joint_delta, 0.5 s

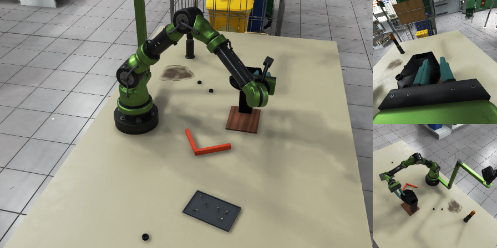R joints 5 39 -19 90 31 129 0, 454 62 226, 3 97 -23, 100 -3 0, 27. Camera 465 -1109 898, -19 77 -61, 97 23 -1

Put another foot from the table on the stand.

R335312413613484331678504
